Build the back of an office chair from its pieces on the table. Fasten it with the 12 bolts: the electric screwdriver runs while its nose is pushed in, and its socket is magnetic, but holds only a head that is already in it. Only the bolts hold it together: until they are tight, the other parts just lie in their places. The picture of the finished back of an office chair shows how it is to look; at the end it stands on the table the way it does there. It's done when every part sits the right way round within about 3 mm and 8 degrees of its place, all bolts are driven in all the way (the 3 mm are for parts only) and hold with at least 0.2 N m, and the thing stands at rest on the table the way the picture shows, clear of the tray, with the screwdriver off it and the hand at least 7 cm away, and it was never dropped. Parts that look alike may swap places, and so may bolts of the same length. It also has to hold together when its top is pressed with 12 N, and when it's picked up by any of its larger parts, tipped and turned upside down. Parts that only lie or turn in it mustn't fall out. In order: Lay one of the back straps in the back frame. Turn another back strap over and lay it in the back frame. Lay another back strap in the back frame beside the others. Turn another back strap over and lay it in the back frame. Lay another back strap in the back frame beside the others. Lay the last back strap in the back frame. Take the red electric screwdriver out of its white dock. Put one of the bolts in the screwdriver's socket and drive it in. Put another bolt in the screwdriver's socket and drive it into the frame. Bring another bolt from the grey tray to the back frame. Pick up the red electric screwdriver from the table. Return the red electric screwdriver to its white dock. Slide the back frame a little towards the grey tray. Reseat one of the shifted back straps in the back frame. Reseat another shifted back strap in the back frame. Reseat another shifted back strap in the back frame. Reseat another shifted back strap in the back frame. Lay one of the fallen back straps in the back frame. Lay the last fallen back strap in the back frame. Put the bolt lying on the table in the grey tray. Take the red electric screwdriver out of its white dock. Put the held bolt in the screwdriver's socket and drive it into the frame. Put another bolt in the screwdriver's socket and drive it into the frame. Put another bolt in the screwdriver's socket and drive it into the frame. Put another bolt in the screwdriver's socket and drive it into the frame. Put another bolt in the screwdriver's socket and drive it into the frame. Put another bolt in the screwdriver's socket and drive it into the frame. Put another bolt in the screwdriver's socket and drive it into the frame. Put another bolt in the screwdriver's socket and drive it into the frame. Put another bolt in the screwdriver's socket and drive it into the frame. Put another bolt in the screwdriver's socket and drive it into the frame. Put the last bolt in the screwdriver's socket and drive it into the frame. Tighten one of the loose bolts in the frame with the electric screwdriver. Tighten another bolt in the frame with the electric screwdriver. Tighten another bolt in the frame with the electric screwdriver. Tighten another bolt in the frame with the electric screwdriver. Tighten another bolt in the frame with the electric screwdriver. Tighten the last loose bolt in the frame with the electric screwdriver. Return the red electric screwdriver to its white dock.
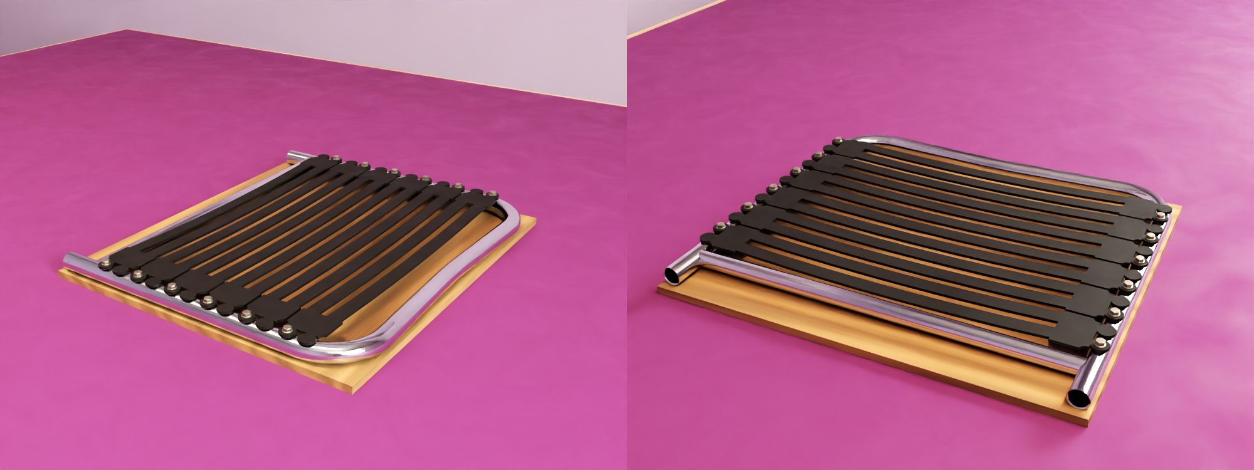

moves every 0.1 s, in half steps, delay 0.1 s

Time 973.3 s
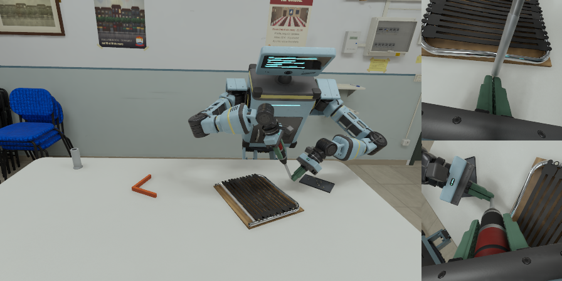C522 R586617492547588513462533414037e494594517 L604652497432570480472500596002e714619535

R502500502492486499500
R502498502504508500500
R500498500
hold
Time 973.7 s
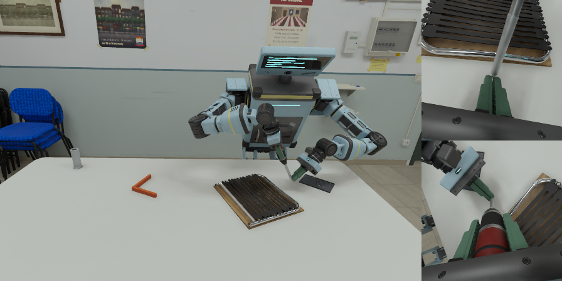C522 R586617492546588512479524405037e495594517 L604653497432570480472500596002e714619535

hold
hold
R500498502502500500500
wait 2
R498496500
R496490498
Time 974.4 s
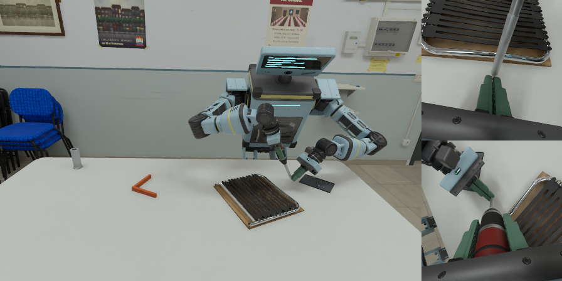C522 R586617492546588512478525406037e495594517 L604653498432570480472500596002e714619535

R494486498
R492484501
R494488500
hold
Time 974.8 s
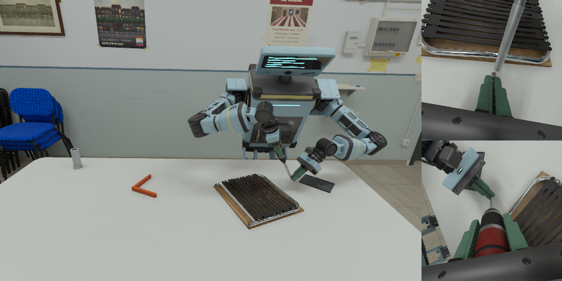C522 R585615492546588513478525406037e494593518 L604652497432570480472500596002e714619535

R500496500
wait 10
R502502500500500498500
R506508500
R504510500498500498500
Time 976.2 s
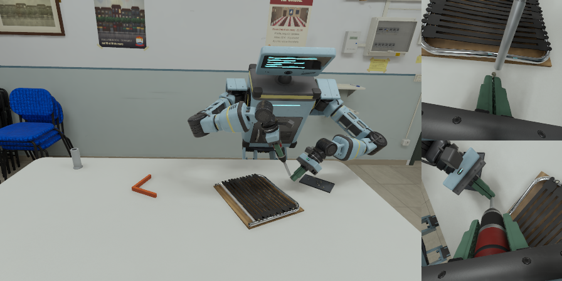C522 R585615492547587513478525406037e494593518 L604652497432570480472500596002e714619535

R504508500
R502504500
R500502500
R500500500
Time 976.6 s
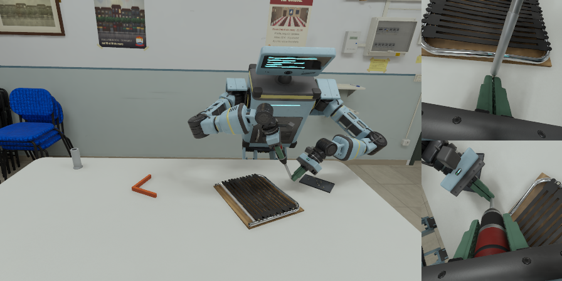C522 R586617492548587512478525406037e494594518 L604652497432570480472500596002e714619535

R502498500
hold
R498498500
R496500500
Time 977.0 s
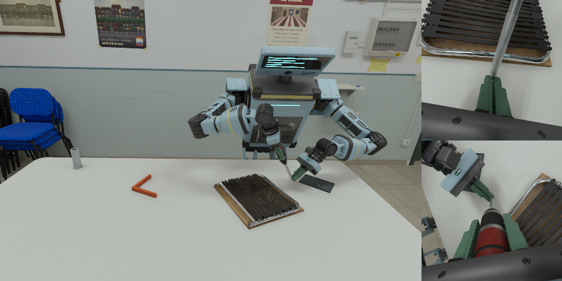C522 R586617492548587512478525406037e494595518 L604653497432570480472500596002e714619535

R498500498
R500500500
R502498504
R500498506
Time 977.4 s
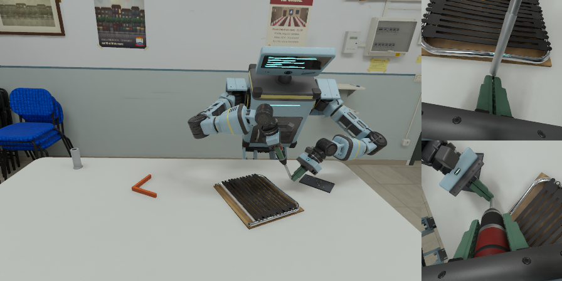C522 R586617491548587512478525406037e494595518 L604653497432570480472500596002e714619535

hold
R500498502
R502498500502502500500
R502498498514524503500
